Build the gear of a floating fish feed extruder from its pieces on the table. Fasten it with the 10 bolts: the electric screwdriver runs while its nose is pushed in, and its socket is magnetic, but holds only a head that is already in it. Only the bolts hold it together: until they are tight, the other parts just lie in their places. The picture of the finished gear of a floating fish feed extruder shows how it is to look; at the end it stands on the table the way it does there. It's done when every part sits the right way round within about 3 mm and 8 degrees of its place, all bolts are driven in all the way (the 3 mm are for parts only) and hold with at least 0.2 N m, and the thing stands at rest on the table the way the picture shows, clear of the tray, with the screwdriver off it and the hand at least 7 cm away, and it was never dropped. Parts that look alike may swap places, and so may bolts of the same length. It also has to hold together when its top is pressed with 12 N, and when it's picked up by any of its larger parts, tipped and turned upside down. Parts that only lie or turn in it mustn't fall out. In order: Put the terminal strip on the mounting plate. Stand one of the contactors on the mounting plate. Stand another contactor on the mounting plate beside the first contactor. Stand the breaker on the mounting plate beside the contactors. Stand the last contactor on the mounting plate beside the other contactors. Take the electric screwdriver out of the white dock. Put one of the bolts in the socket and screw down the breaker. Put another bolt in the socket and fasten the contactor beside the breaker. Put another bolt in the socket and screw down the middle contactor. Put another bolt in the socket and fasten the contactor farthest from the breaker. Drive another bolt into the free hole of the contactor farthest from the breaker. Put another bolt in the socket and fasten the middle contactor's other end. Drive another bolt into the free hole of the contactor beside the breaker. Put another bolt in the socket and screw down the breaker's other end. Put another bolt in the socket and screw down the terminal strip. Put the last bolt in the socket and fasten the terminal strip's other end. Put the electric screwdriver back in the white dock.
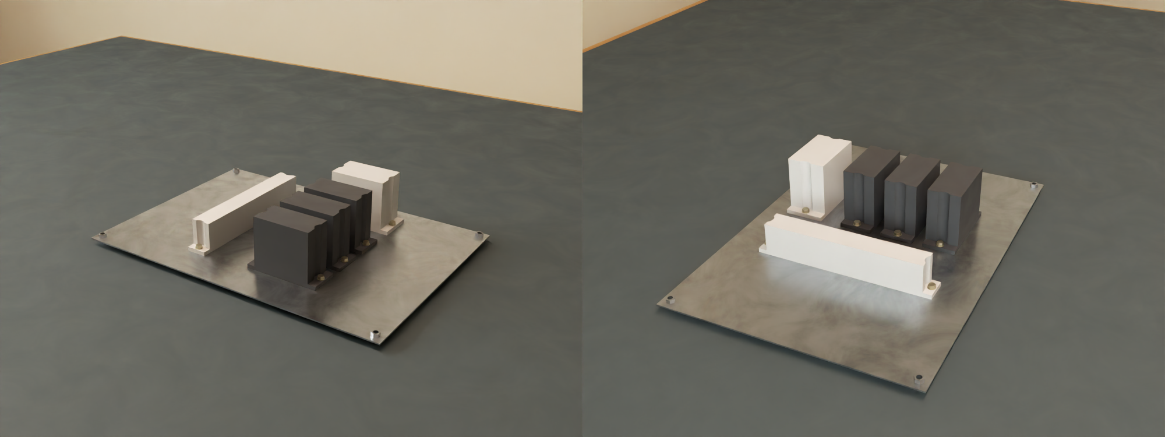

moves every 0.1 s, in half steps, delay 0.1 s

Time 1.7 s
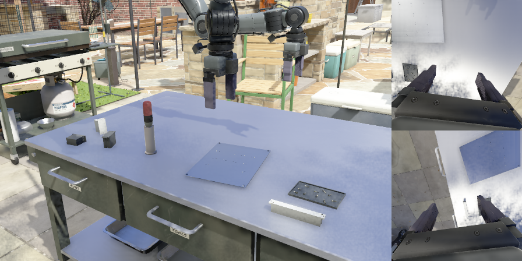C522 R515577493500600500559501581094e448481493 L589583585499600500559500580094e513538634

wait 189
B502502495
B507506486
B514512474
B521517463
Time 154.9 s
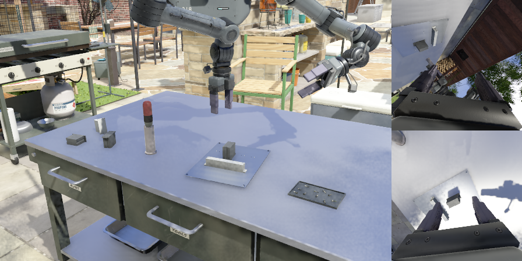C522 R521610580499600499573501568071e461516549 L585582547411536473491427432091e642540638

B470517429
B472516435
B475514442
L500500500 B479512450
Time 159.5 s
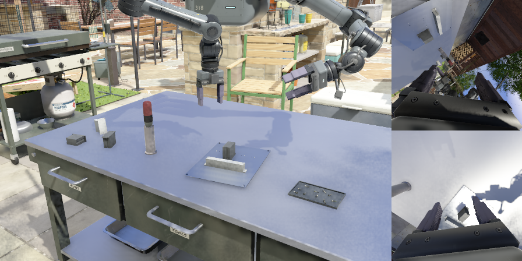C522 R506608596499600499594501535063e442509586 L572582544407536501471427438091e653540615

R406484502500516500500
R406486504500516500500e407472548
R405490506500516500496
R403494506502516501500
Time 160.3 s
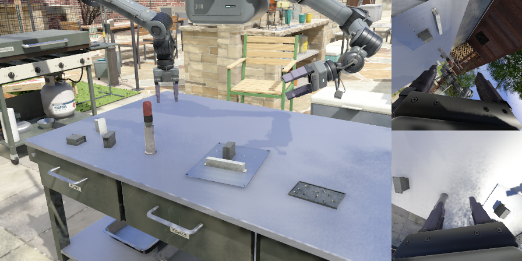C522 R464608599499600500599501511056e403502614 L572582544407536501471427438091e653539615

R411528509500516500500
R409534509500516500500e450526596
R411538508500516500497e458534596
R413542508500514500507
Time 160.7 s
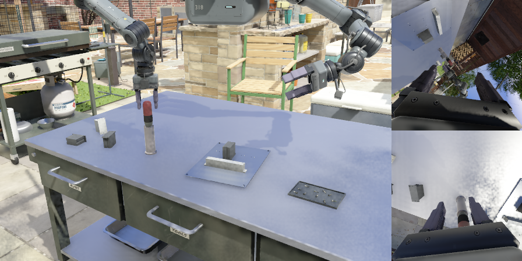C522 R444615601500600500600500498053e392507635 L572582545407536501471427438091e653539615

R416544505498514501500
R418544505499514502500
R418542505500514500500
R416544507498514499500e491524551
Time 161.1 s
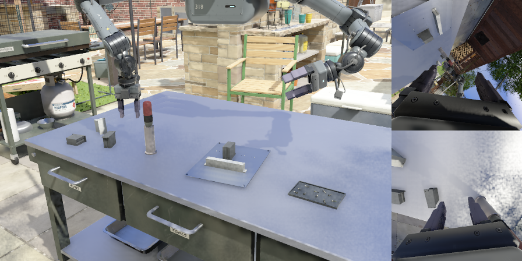C522 R425625602499600500599501488053e389509647 L572582544407536501471427438091e653539615

R419544508500514500500 Le499506502
R426540505500514500500e500516523
R439534496498510501500
R458526501500508500500
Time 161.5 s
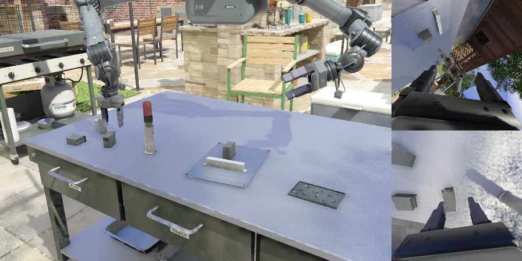C522 R409634603499600500598501478053e388514653 L572582544407536501471427438091e653540615

R477512502
hold
R500500500
hold
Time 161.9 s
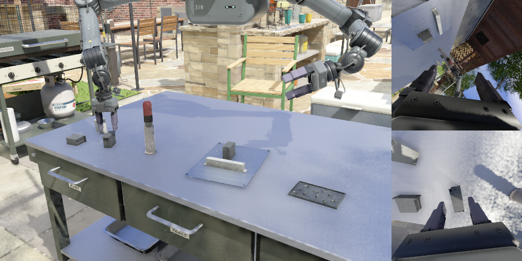C522 R406636604500600500597500476053e388514653 L572582544407536501471427438091e653540615

hold
hold
hold
R500500500
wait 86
R500506500
R503516497498500501500
R503528497
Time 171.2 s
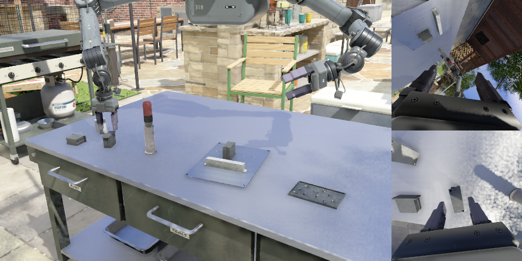C522 R406637604500600500597500476053e389515653 L572582545407536501471427438091e653540615

R502536499
R500534500
R498526501
R498516501
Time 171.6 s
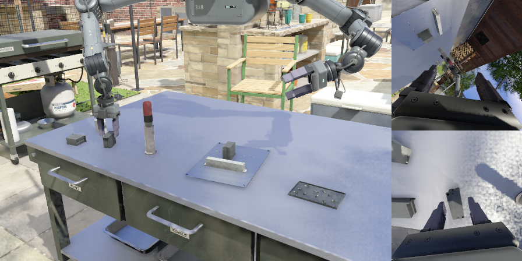C522 R406644603499600499597501476053e390519651 L572582544407536501471427438091e653540615

R500508500
hold
hold
R500498500500500500461
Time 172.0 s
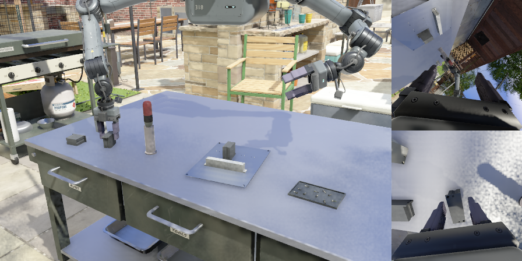C522 R406645603499600499597501476053e390520650 L572582544407536501471427438091e653540615

hold
R500500500
hold
hold
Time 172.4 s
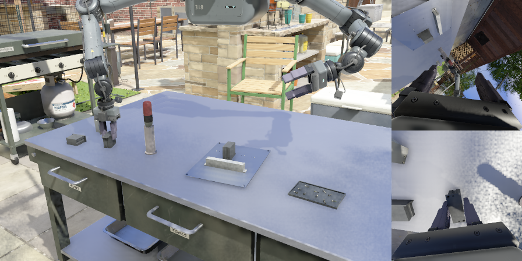C522 R406645603499600499597501476028e390520650 L572582545407536501471427438091e653540615

hold
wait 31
R500494500 L496502499
R499482502 L485504496499502502500
R500466500e492476508 L469506494497506505503
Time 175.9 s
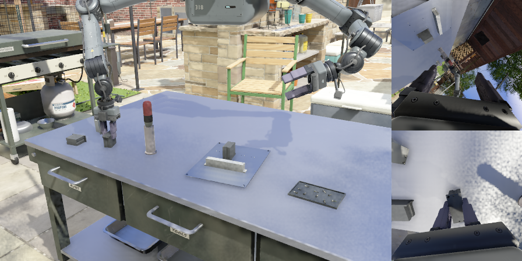C522 R407644604499600499597501476028e390519651 L571583544407536501471427438091e653540614

R503452495499498498500 L449510491494508509500
R510446486498492493500 L433512488493510511497
R520444472495488486500 L423512488493512511500
R536450456489482479500 L419516485493512513493
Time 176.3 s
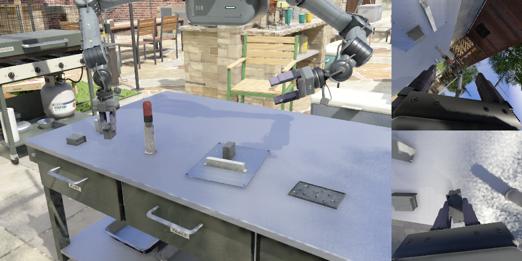C522 R409632600505600497598495482028e388513654 L556585542404529507472422444094e650547605

R555460440483472471500 L419520487493512513500
R565470432480468466500e502496484 L420522489493512513492
R569472427476468465500 L419524487493510513500
R567472427472468466500 L417522484492510514500
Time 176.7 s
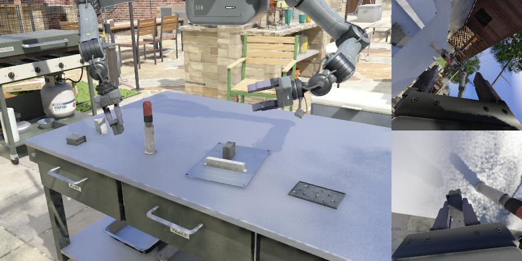C522 R423624586531594486595470507028e388512652 L538590539403519515476416451085e641555592

R563474432470470465500 L418522489492510514500
R562474431467470467500e507516473 L421522487493510513500
R560474429465472468500 L422520483493510513500
R559472427465474470500 L422518483492510514497
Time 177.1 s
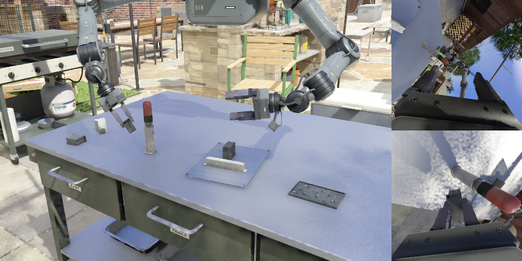C522 R436619570557578475580453537028e390516646 L520595536403509522482411458085e628563580

R562470431463476469500 L423518488492510514507
R563468434460478471500 L424518488492510514505
R565470434458480470500 L424520488492508514500
R563470432456482472500e529544462 L424520488492508514500
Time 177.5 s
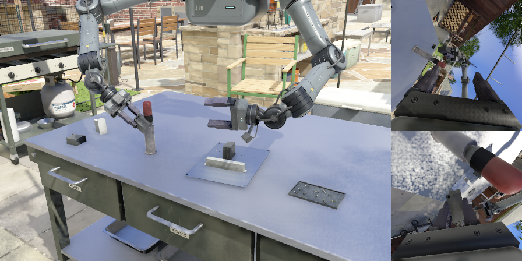C522 R451612555578554468560452565028e394524639 L502599533404499529490407465082e611568568

R558468430456486472500 L426522489492508514500
R553468431458490472500 L429522487492508514506
R552472437459492475500 L433518488493508513500
R545476448464494480500 L442514491494506509500
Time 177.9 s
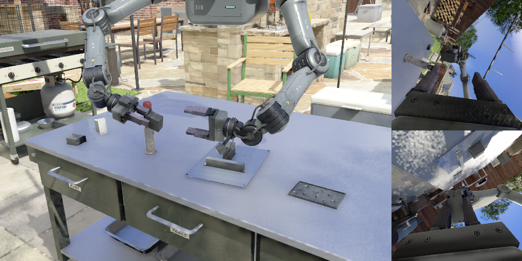C522 R463605540590525463544466583028e403535630 L486604531407490536499404471078e590565555

R533484463474498487500 L460508494496502507500
R518492480486500492500 L478504496499502504500
R508496494
R502498499499500498500 L498500499500500500500
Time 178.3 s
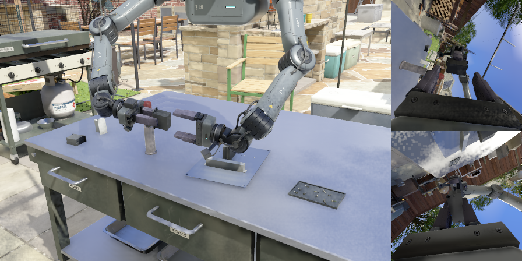C522 R468603534591513462541475588028e408541627 L480605530408487538502404472078e581562551

hold
R500502500
hold
hold
hold
